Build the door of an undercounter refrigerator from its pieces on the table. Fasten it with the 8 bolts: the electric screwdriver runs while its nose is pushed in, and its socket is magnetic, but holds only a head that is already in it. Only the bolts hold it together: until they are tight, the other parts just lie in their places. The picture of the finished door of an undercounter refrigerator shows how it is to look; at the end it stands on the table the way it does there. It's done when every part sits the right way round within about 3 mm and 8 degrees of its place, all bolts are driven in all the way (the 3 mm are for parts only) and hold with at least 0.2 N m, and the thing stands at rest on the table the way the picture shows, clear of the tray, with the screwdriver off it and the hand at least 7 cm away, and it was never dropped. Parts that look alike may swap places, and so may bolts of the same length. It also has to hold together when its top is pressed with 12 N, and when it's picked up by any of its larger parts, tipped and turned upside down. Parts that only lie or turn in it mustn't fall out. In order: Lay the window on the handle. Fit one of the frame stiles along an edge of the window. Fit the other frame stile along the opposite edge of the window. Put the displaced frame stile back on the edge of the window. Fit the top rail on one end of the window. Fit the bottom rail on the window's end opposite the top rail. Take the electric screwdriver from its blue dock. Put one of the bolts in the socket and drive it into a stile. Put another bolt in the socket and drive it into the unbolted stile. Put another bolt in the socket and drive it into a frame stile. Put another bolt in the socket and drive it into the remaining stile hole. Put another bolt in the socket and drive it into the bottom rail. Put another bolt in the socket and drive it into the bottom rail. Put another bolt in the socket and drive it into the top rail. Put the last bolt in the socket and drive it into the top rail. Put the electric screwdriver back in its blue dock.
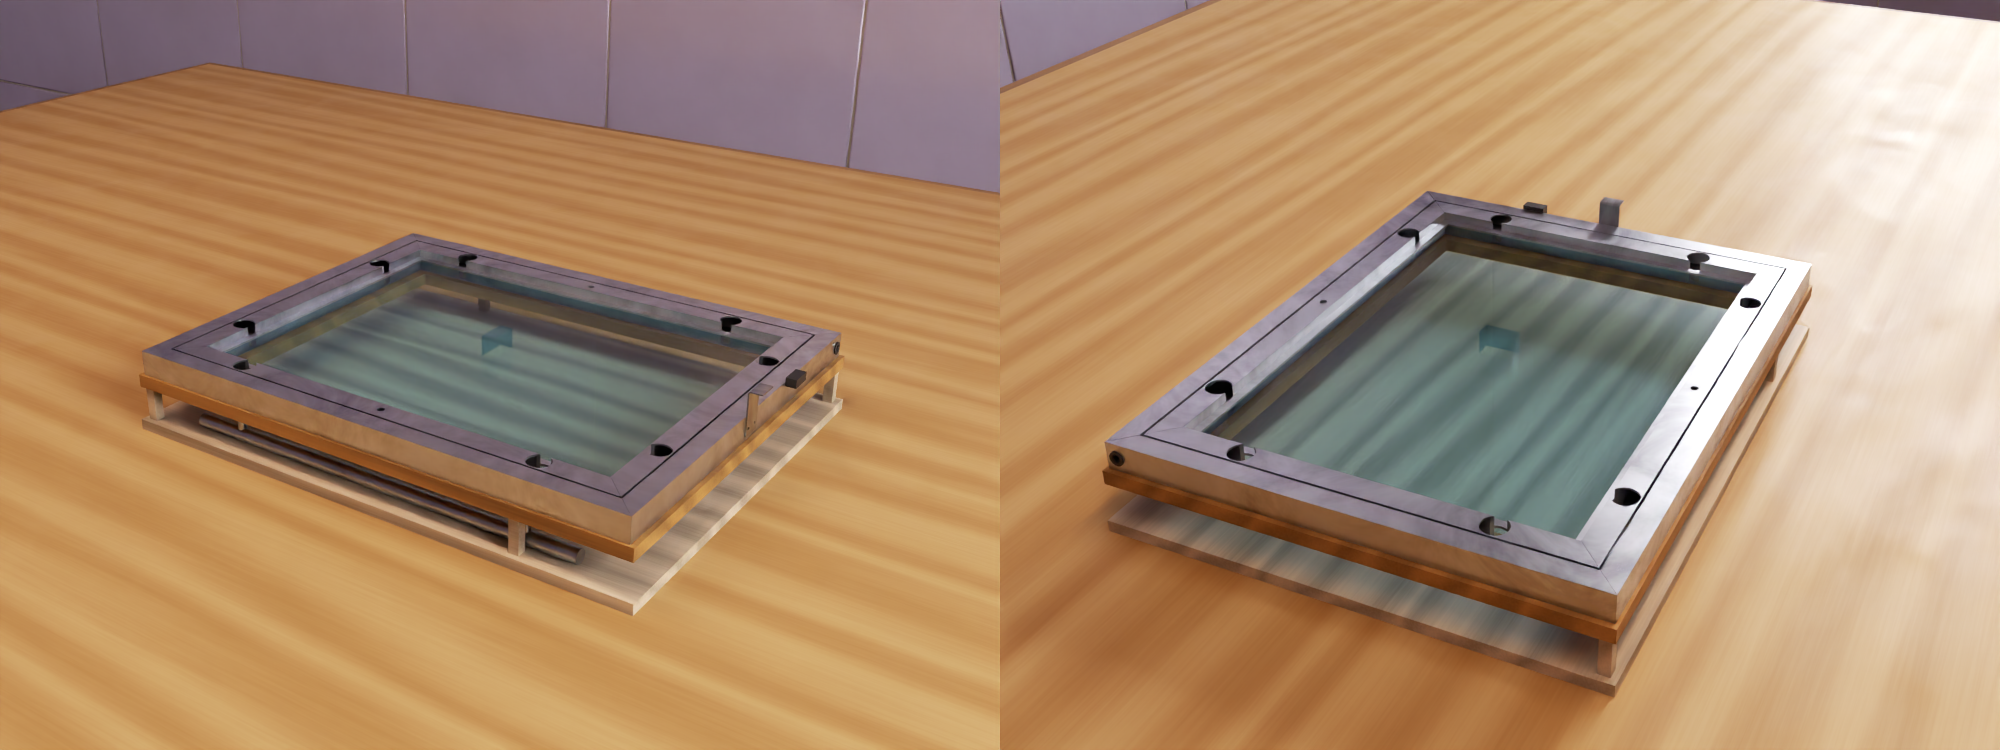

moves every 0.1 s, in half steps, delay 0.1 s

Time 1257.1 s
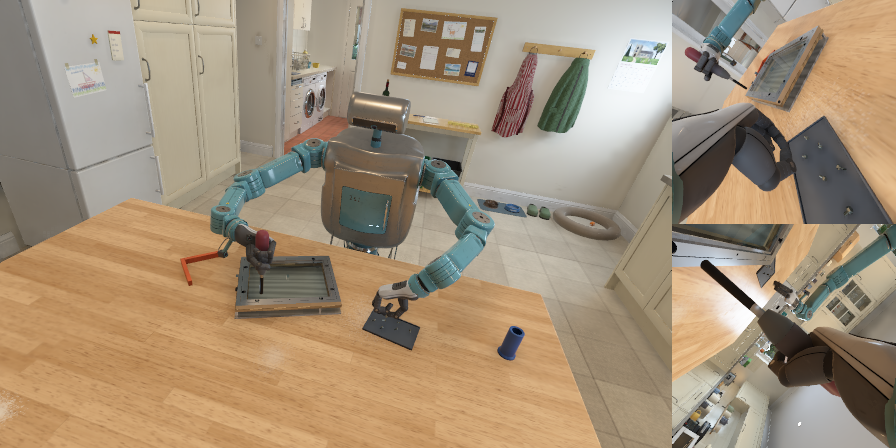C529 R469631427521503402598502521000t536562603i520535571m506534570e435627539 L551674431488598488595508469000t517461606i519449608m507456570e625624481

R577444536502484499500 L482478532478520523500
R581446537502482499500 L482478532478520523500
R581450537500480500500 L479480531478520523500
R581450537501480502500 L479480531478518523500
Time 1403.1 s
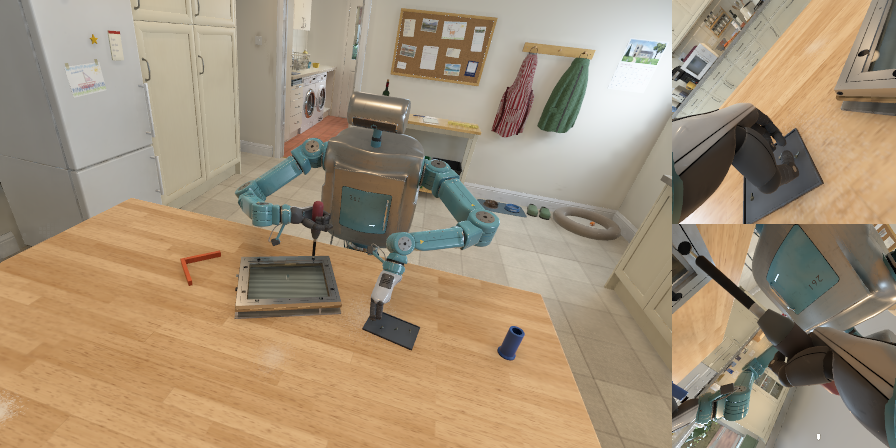C529 R511635488586500448552496586000t535563603i520535571m505535570e434647555 L547680438500600499537501593003t518467606i518440608m507457574e626623481

Rm500510489
hold
hold
Ri503511485
Rm501510489
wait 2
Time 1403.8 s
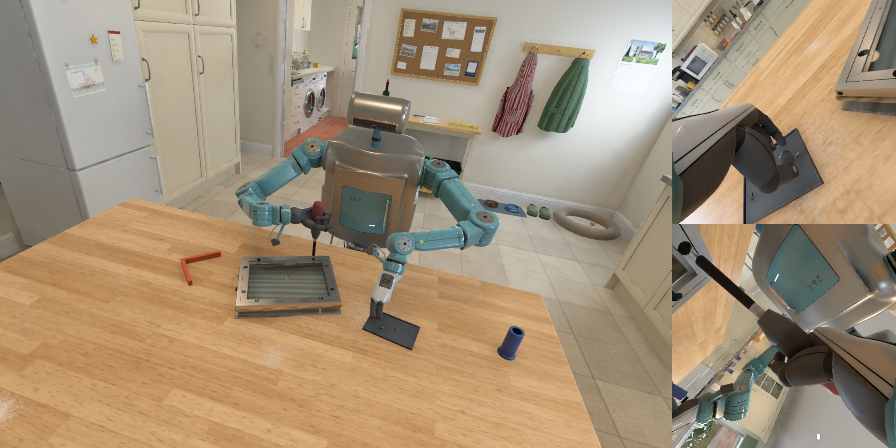C529 R511635488586500448552496586000t536563603i520535570m506535570e434647555 L547680438500600499537501593003t518467606i518440608m507457574e626623481

hold
Ri502511485
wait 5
Ri501511485
hold
hold
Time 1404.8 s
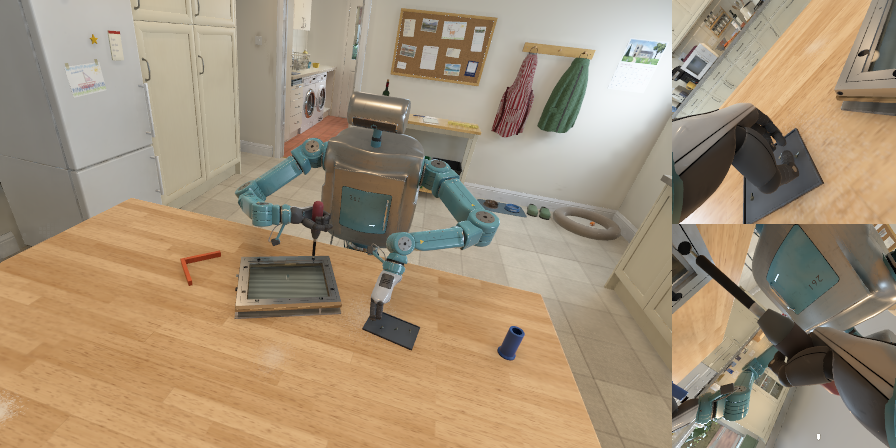C529 R511635488586500448552496586000t536563603i520535570m506535570e434647555 L547680438500600499537501593003t518467606i518440608m507457574e626623481

Rm500510489
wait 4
Ri502511485
hold
hold
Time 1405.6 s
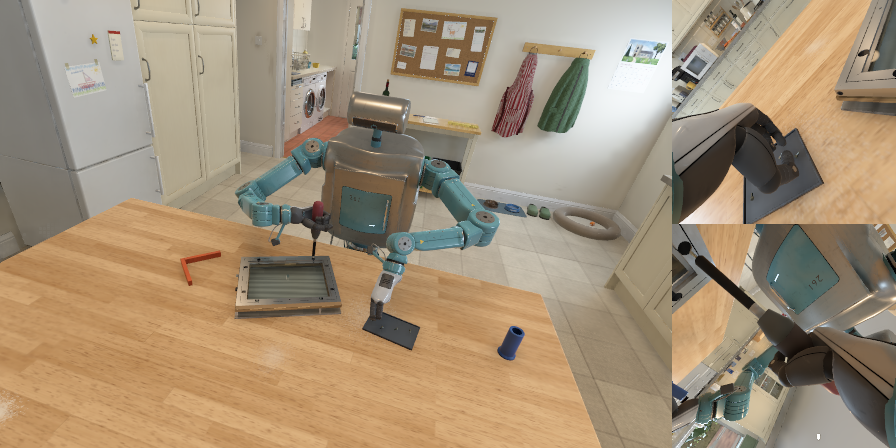C529 R511635488586500448552496586000t535563603i520535570m506535570e434647555 L547680438500600499537501593003t518467606i518440608m507457574e626623481

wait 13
Rm499510489
hold
hold
Rm500510489
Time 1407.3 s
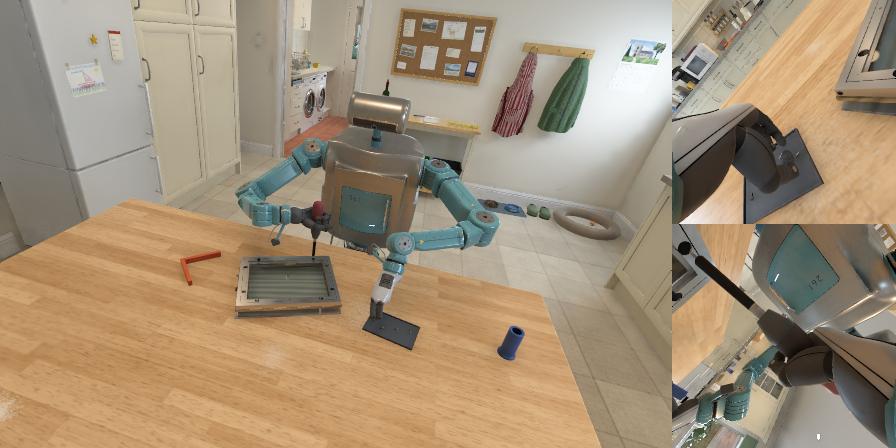C529 R511635488586500448552496586000t535563603i520535570m505535570e434647555 L547680438500600499537501593003t518467606i518440608m507457574e626623481

hold
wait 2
Ri503511485m501510489
hold
hold
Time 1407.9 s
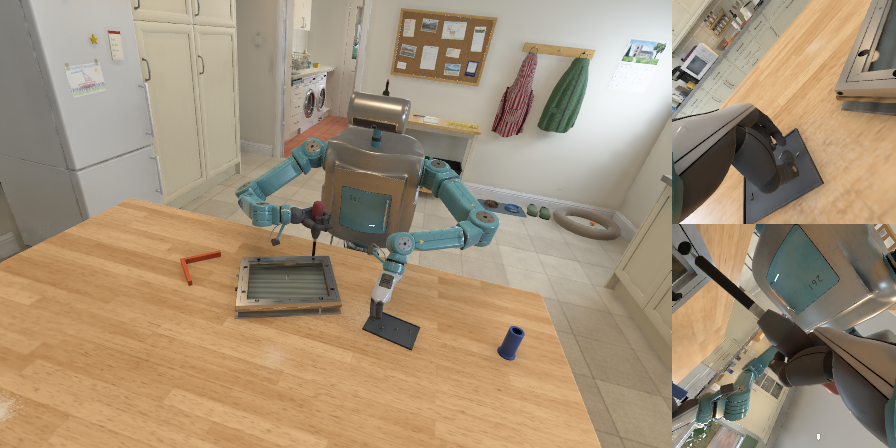C529 R511635488586500448552496586000t536563603i520535570m505535570e434647555 L547680438500600499537501593003t518467606i518440608m507457574e626623481

hold
hold
Ri502511485
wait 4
R500500500 L500502500
